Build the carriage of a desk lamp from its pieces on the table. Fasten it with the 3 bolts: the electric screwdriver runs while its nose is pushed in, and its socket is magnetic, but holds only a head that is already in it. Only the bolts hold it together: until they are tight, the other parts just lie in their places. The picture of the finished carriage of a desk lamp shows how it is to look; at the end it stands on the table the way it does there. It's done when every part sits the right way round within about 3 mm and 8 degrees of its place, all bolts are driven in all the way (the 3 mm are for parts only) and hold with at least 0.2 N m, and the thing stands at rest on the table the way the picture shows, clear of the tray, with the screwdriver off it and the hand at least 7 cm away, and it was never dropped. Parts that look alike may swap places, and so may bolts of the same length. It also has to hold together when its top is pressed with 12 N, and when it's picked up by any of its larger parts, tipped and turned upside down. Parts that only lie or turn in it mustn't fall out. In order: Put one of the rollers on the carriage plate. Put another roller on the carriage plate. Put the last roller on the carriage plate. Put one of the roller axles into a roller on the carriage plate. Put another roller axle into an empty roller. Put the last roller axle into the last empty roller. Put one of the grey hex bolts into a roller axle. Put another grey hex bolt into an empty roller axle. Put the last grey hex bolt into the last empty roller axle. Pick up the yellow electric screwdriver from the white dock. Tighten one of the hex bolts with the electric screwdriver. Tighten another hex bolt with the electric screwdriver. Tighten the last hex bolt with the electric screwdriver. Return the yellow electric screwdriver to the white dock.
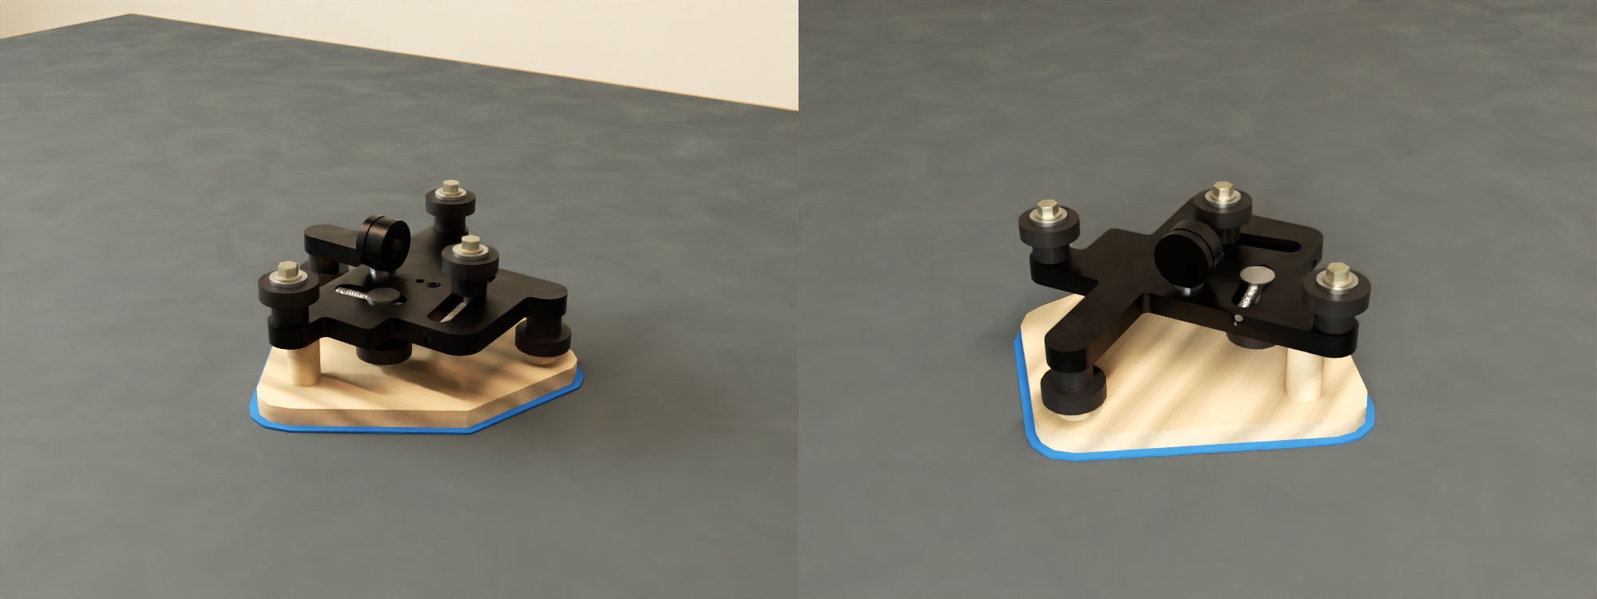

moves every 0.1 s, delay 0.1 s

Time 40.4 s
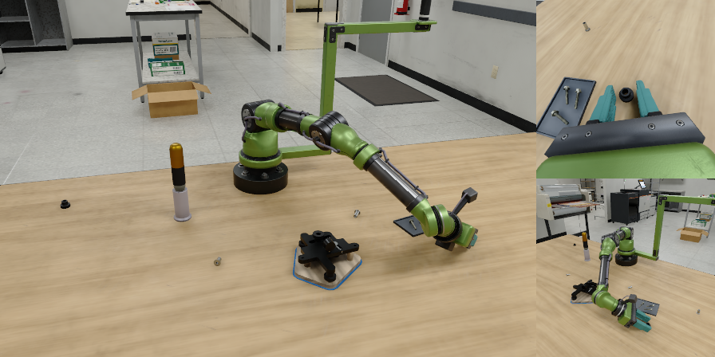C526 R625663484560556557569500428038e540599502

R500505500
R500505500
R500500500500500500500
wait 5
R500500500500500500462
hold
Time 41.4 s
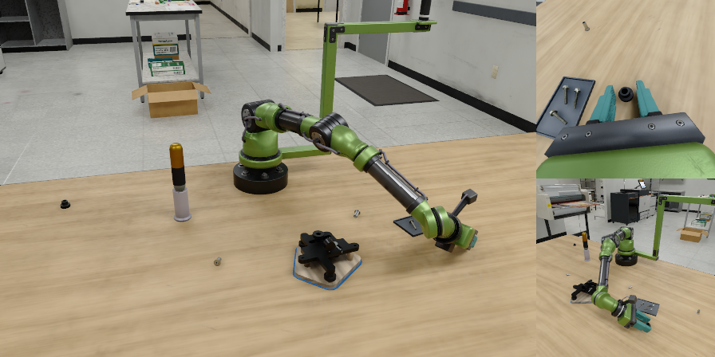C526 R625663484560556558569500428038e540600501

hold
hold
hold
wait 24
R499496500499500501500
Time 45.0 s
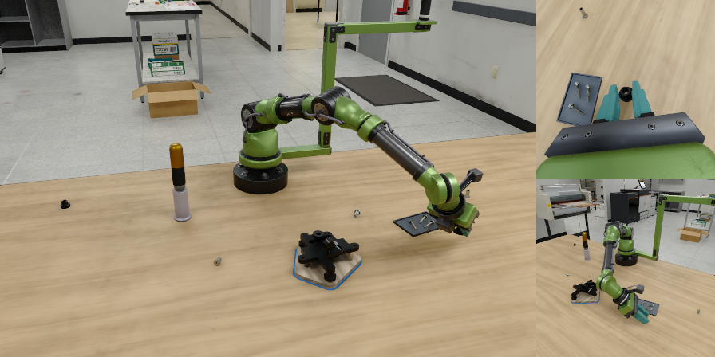C526 R621656483548575546569500428025e541586507

R490501497488500513500
R490501497488500513500
R490501498488500513500
R490500498488500513500
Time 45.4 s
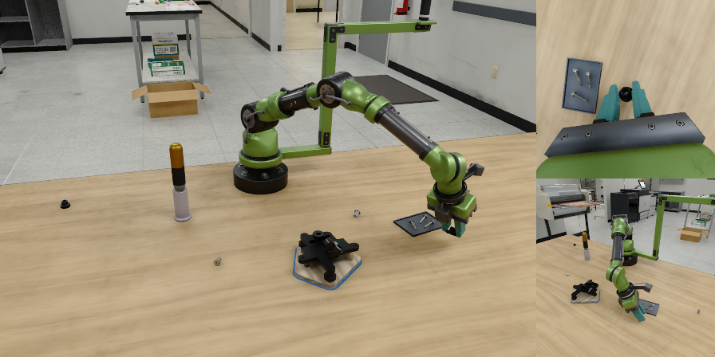C526 R616656482531590530569500428025e544578514

R490500497488500513500
R491500497487500513500
R490501498487500513500
R490501498488500513500
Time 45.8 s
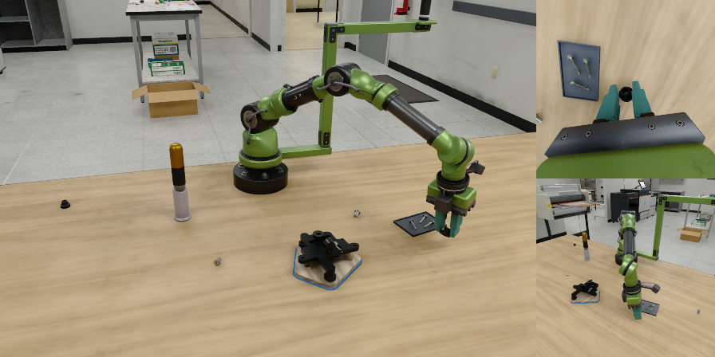C526 R612656481512599511569500428025e549574522

R490501497488500513500
R491500497488500513500
R490500498488500513500
R490501498488500513500
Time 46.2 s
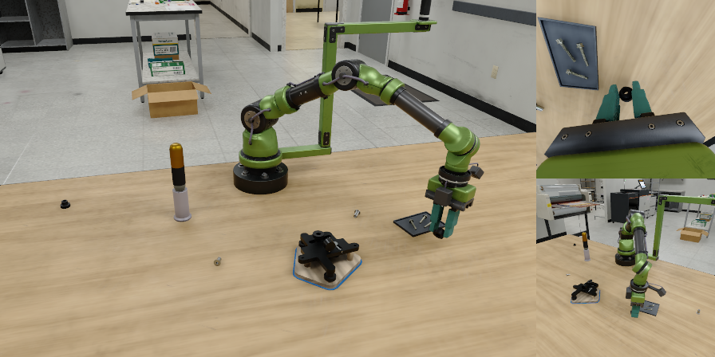C526 R607656479492599493569500427025e555573530

R490501497488500513500
R490500497488500512500
R491500498489500511500
R493503499491500510500
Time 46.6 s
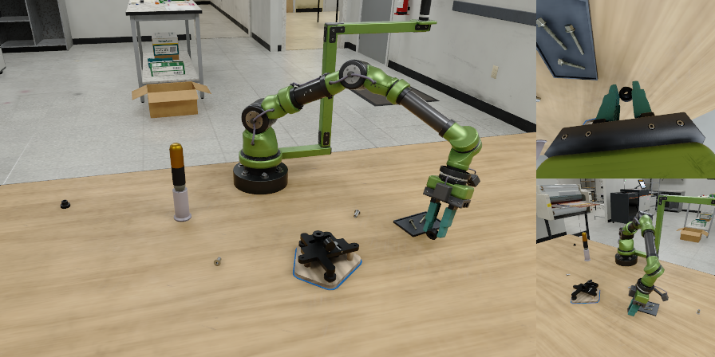C526 R603657478476594477569500428025e560575537

R495505499494500507500e506508504
R497508499496500504500
R497510498497500503500e502505498
R498510499498500502500
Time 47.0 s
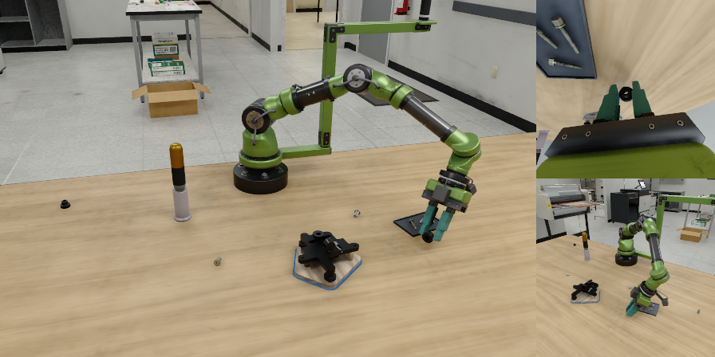C526 R601659478465588467569500427025e563578540

R499510499499500501500e501505496
R500509500499499501500
R500506500499500501500e500503497
hold
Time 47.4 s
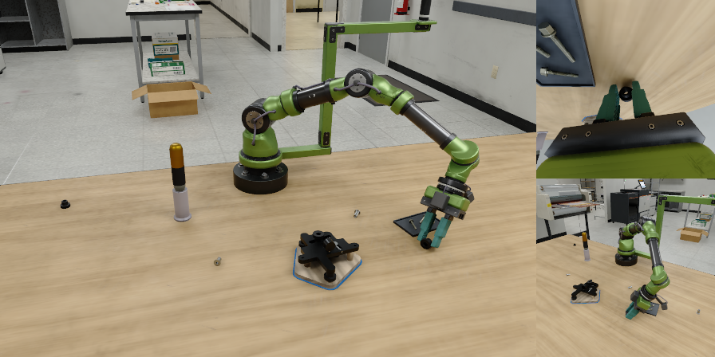C526 R600663477463586465569500428025e564581539

R500501500
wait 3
R500500500500500500514
R500500500500500500513
hold
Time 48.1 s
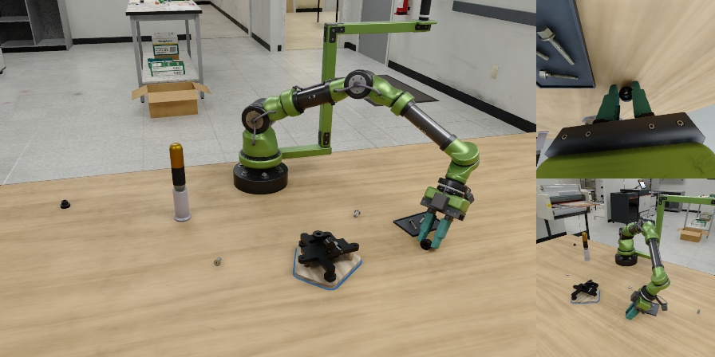C526 R600664477463586465569500428025e564581538

hold
hold
hold
R500499500502500498500
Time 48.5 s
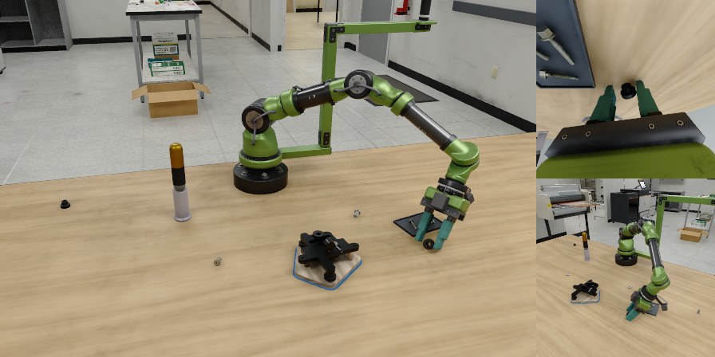C526 R600664477463586465569500428038e564581538

R500499500504500495500
R499498500507500492500
R499499501510500490500
R499499499512500488500
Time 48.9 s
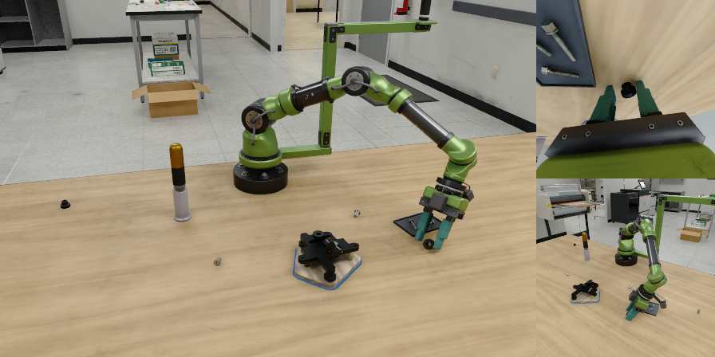C526 R600663477469590470569500428038e561578536

R499499499513500487500
R499499499513500486500
R500499499513500486500
R500498499513500486500
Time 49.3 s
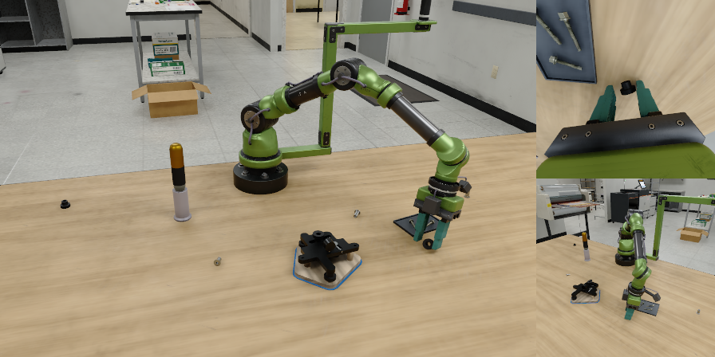C526 R599663477488599488569500428038e552571528

R499499499513500486500
R499499499513500487500
R500499499513500487500
R499499499513500486500
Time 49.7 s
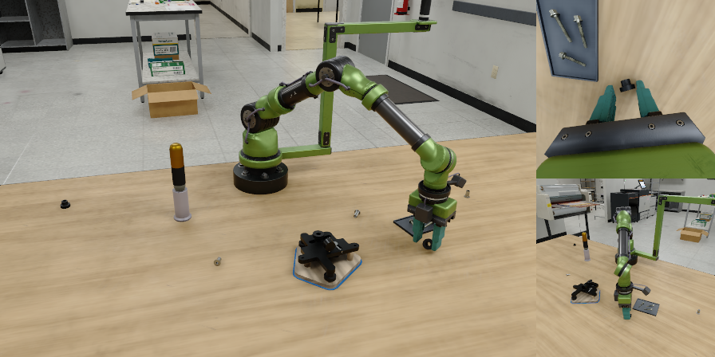C526 R599662477509599508569500428038e543570518

R499499499513500486500
R499499499514500486500
R499499499514500486500
R499499499513500486500
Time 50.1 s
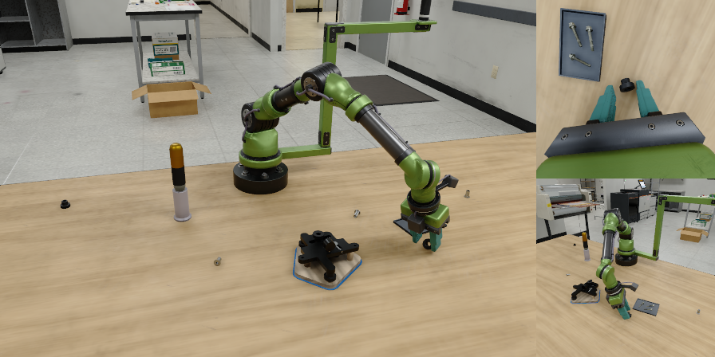C526 R599662476529591528569500428038e533573509

R499499499512500487500
R499499500512500488500
R500499500511500489500
R500499499509500491500
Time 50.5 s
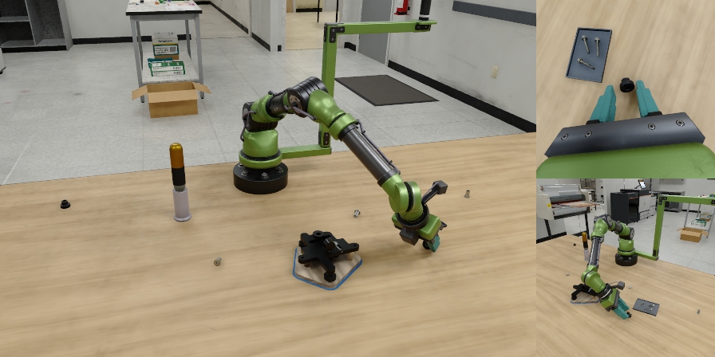C526 R599661476547576545569500427038e526580501

R500499499506500494500
R500500500503500496500
R499501500502500498500
R499500500501500499500
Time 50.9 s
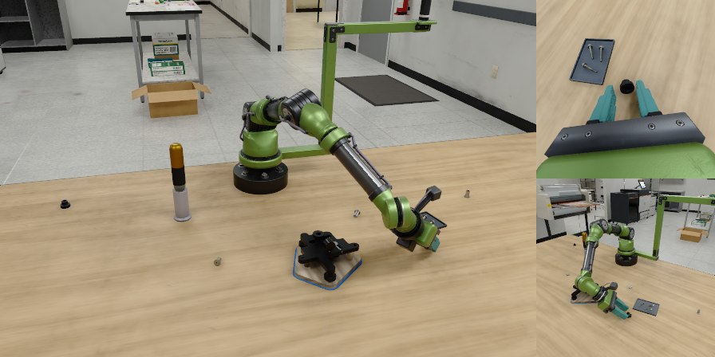C526 R599661476554567551569500428038e522585497

R500500500
hold
hold
hold
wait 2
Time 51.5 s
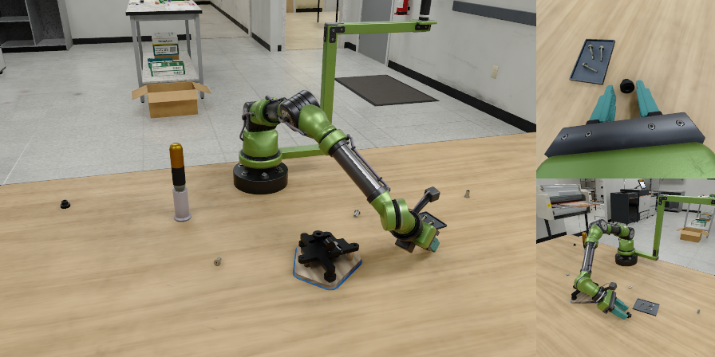C526 R599661476555565552569500427038e522585497

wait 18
R501500501500498500500
R502501502500496500500
R504503502500494500500
R505503502500492500500
R503504502500493500500
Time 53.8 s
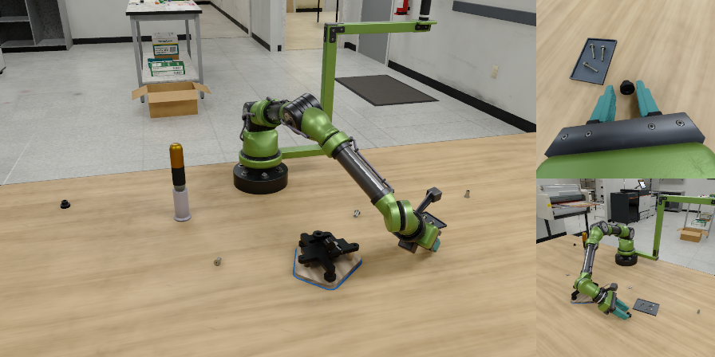C526 R600661476552565555573500431038e524588497

R502504501500496500500
hold
hold
hold
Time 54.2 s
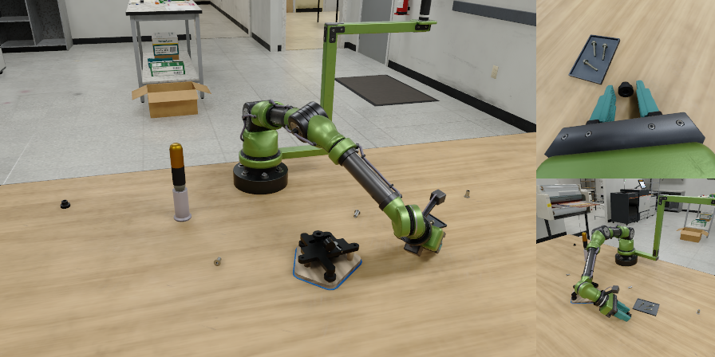C526 R601663477548565559577500437038e527592497

R500500500500500500462
hold
hold
hold
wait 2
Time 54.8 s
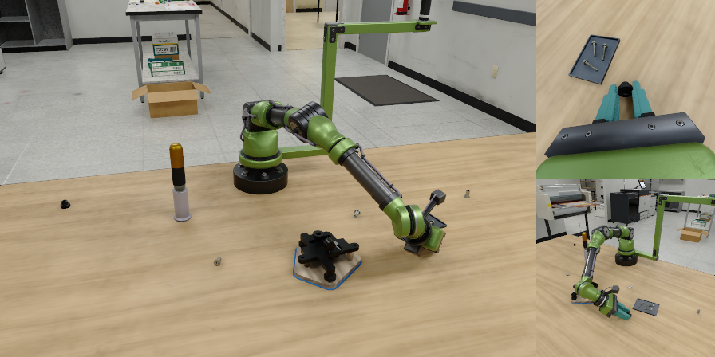C526 R601663477548565559577500437026e527592497

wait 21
R500499500
R500495500
R500491500
R496483498498499501500
